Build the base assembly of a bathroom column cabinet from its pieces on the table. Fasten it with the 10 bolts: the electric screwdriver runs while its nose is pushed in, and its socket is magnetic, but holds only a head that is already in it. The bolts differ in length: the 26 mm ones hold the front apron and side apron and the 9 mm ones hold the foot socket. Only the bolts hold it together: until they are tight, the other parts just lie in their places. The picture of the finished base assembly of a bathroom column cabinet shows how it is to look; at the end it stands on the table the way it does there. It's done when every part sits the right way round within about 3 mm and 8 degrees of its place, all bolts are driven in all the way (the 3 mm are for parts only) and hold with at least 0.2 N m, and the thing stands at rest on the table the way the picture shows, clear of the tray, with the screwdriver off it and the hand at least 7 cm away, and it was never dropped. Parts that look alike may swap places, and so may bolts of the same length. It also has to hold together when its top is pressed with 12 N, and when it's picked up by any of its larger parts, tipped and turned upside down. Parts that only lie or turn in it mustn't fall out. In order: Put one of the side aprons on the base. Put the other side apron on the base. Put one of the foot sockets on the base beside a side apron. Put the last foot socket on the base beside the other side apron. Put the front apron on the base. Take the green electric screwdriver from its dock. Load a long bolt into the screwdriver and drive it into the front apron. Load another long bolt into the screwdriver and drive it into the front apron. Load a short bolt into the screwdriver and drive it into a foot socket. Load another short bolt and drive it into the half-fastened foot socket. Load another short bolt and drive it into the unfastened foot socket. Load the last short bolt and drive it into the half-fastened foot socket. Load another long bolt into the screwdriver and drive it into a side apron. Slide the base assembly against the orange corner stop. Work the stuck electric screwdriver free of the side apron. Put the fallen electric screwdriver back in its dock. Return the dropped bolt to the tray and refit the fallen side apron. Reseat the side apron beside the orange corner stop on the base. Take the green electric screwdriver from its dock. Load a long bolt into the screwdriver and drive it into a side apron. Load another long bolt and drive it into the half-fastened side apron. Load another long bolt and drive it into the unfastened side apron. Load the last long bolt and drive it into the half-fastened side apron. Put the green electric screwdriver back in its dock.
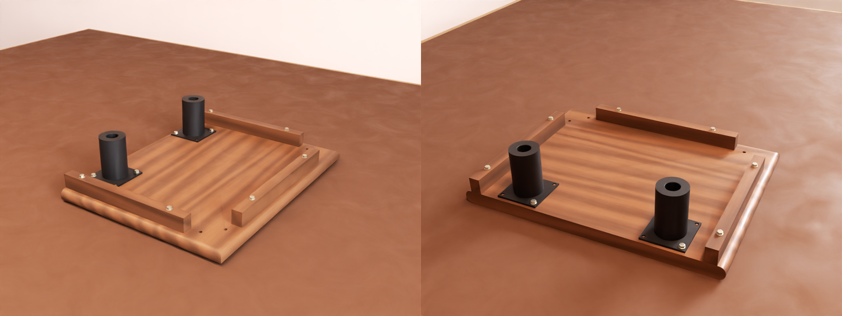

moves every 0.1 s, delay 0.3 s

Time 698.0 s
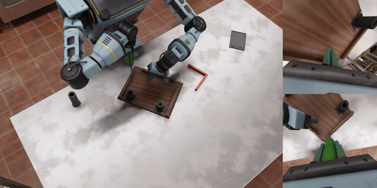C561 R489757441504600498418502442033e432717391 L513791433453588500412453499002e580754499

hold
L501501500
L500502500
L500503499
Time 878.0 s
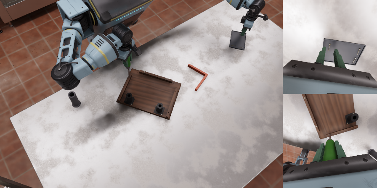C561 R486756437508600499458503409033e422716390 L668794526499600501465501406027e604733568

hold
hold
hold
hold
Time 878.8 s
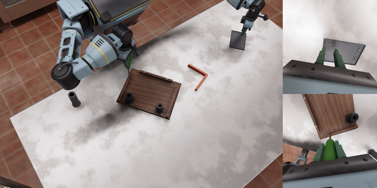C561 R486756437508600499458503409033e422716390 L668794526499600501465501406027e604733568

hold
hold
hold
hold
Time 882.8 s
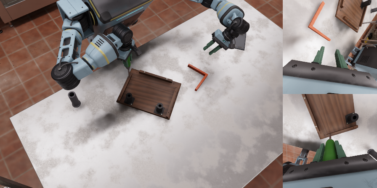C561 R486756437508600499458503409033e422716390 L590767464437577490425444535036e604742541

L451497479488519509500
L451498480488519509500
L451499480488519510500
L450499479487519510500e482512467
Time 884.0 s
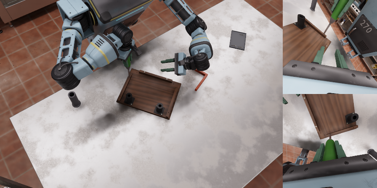C561 R486756437508600499458503409033e422716390 L525767438413543523510470595036e579760500

L455510494490512510500
L460512498493509508500
L468513503496506505500
L475513506497503502500
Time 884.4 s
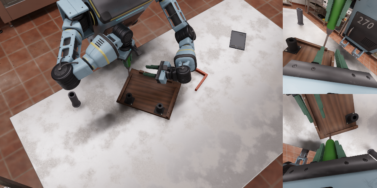C561 R486756437508600499458503409033e422716390 L503770434413532537536491593036e563764489

R500499500501500499500 L484510505
L490506503
L496503501
L499501501
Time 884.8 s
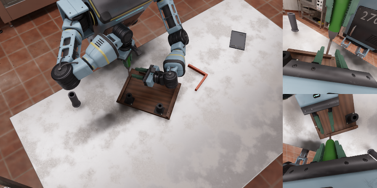C561 R486756437508600499458503409033e422716390 L492776436414530540542497591036e556767488

hold
hold
hold
hold
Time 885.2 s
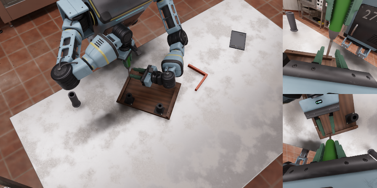C561 R486756437508600499458503409033e422716390 L490776436414530540541497591036e556768488

hold
hold
hold
hold
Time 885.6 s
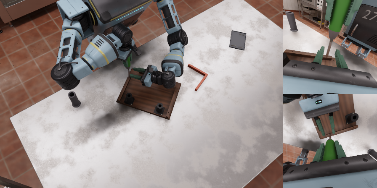C561 R486756437508600499458503409033e422716390 L490776436414530540541497591036e556768488

hold
hold
hold
hold
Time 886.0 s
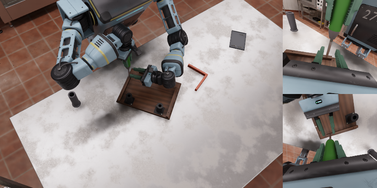C561 R486756437508600499458503409033e422716390 L490776436414530540541497591036e556768488

hold
hold
hold
hold
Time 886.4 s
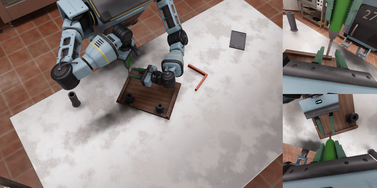C561 R486756437508600499458503409033e422716390 L490776436414530540541497591036e556768488

hold
hold
hold
hold
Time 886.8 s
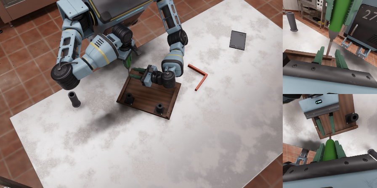C561 R486756437508600499458503409033e422716390 L490776436414530540541497591036e556768488

hold
hold
hold
hold
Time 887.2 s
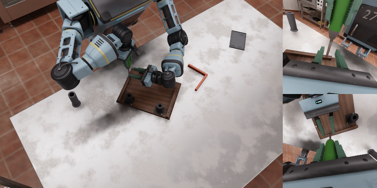C561 R486756437508600499458503409033e422716390 L490776436414530540541497591036e556768488

hold
hold
hold
hold
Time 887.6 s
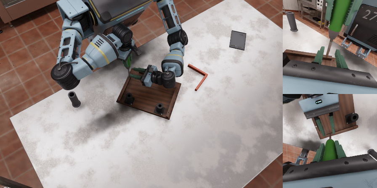C561 R486756437508600499458503409033e422716390 L490776436414530540541497591036e556768488

hold
hold
hold
hold
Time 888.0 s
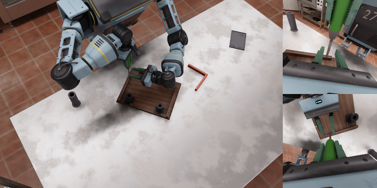C561 R486756437508600499458503409033e422716390 L490776436414530540541497591036e556768488

hold
hold
hold
hold
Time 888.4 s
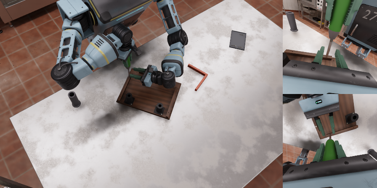C561 R486756437508600499458503409033e422716390 L490776436414530540541497591036e556768488

L497501500
L493503502
L489504504
L487504505
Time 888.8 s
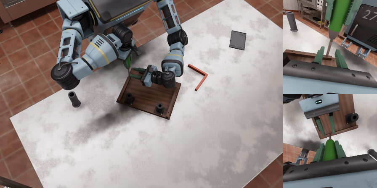C561 R486756437508600499458503409033e422716390 L490776436414530540541497591036e556768488

L486504505
L486504506
L488503506
L492502504
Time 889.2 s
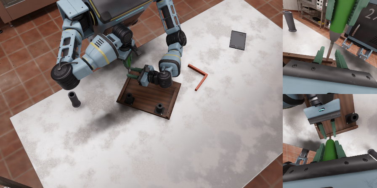C561 R486756437508600499458503409033e422716390 L484778438414530540541497591036e554770489

L495501502
hold
hold
L500500500500500500465
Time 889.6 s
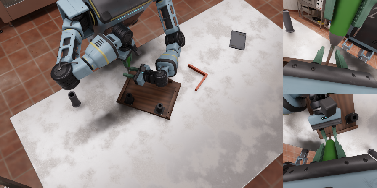C561 R486756437508600499458503409033e422716390 L480779440414530540541497591036e553772490

hold
hold
hold
R501500500
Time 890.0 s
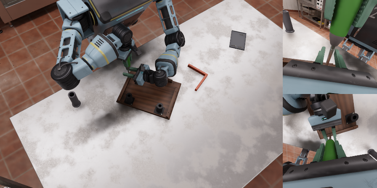C561 R486756437508600499458503409033e422716390 L480779440414530540541497591016e553772490

hold
hold
hold
hold
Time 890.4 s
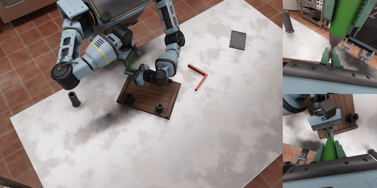C561 R486756437508600499458503409033e422716390 L480779440414530540541497591009e553772490

hold
hold
hold
hold
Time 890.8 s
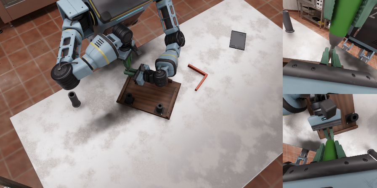C561 R486756437508600499458503409033e422716390 L480779440414530540541497591009e553772490

hold
L500500499500497500500
L500500499500494500500
L500500499499493500500
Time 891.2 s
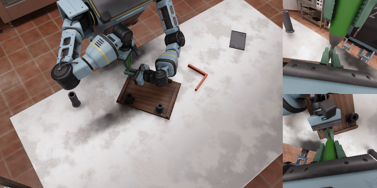C561 R486756437508600499458503409033e422716390 L480779440414530540541497591009e553772490

L500500499499494500500
L500500499500494500500
L500500499500493500500
L500500498500493500500
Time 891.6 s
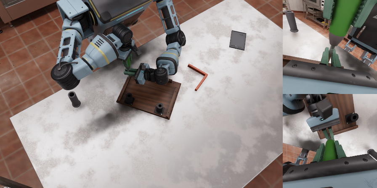C561 R486756437508600499458503409033e422716390 L480779439410531532533498594010e555775494

L500500499499494500500
L500500499500496500500
hold
hold
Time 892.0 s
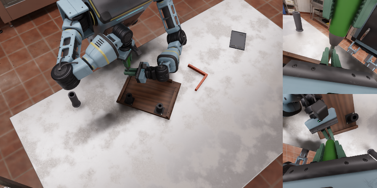C561 R486756437508600499458503409033e422716390 L480779439408531522523498597010e557777498

hold
hold
L500500500500499500500
L499500499499495500500
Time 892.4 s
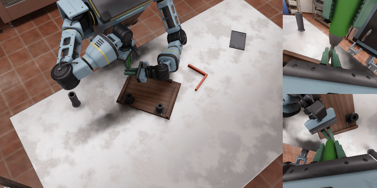C561 R486756437508600499458503409033e422716390 L480779439407531521522498598010e557777498

L499500498499490500500
L499500497499488500500
L499500497499488501500
L500501497499487501500
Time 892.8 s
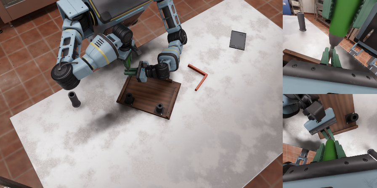C561 R486756437508600499458503409033e422716390 L480779438406531514514498599009e558779501

L501501497499486501500
L501501497498487500500
L501501497499487500500
L501501498499487500500
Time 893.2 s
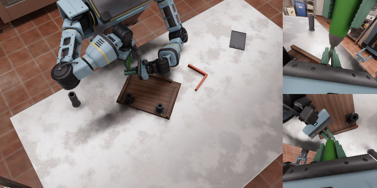C561 R486756437508600499458502409033e422716390 L480779437405531494494500600010e561783509

R500499500500500499500 L500500500500500500500
hold
R501500500
L501500500
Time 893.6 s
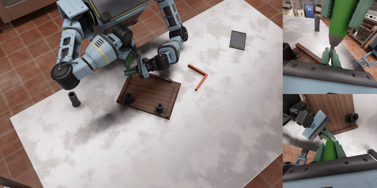C561 R486756437508600499458502409033e422716390 L479779437406531488487500599010e561784511

hold
hold
hold
hold
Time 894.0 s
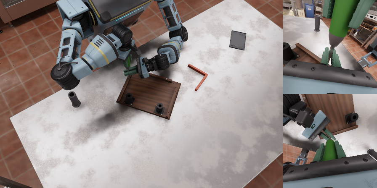C561 R486756437508600499458502409033e422716390 L479779437406531488487500599010e561784511

hold
hold
hold
hold
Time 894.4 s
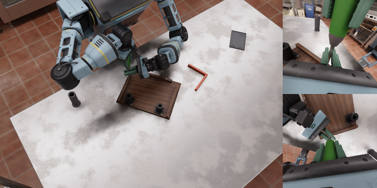C561 R486756437508600499458502409033e422716390 L479779437406531488487500599010e561784511

hold
hold
hold
hold
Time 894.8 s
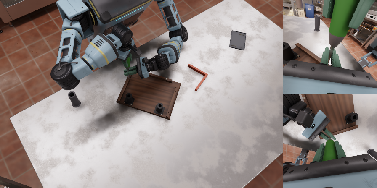C561 R486756437508600499458502409033e422716390 L479779437406531488487500599010e561784511

hold
hold
hold
hold
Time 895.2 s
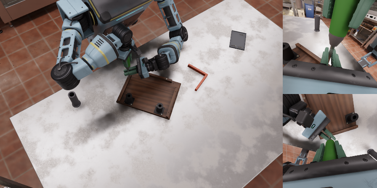C561 R486756437508600499458502409033e422716390 L479779437406531488487500599010e561784511

hold
hold
hold
hold
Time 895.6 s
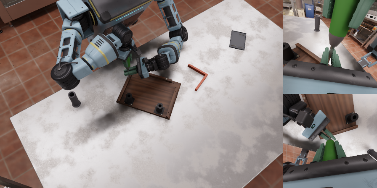C561 R486756437508600499458502409033e422716390 L479779437406531488487500599010e561784511

hold
hold
hold
hold
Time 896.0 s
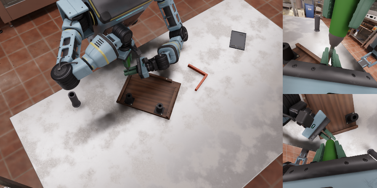C561 R486756437508600499458502409033e422716390 L479779437406531488487500599010e561784511

hold
hold
hold
hold
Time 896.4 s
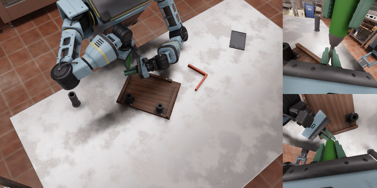C561 R486756437508600499458502409033e422716390 L479779437406531488487500599010e561784511

hold
hold
hold
hold
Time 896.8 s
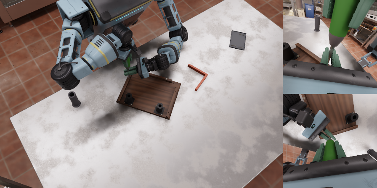C561 R486756437508600499458502409033e422716390 L479779437406531488487500599010e561784511

hold
Le513490497
Le525479493
Le528474491
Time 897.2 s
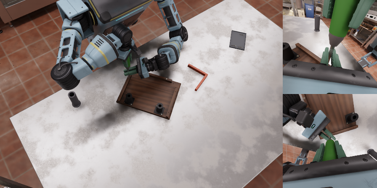C561 R486756437508600499458502409033e422716390 L479779437406531488487500599010e561784511

Le526473490
Le524471489
Le521470489
Le518470488
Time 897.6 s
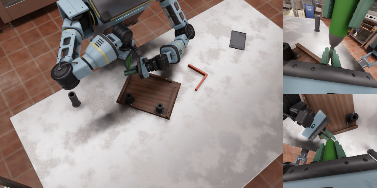C561 R486756437508600499458502409033e422716390 L479779437406531488487500599010e572774508

Le516470488
Le513470488
Le511470488
Le508474490
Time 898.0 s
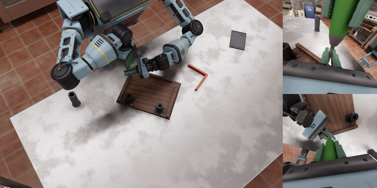C561 R486756437508600499458502409033e422716390 L479779437406530488487500599010e580762503

hold
hold
hold
hold
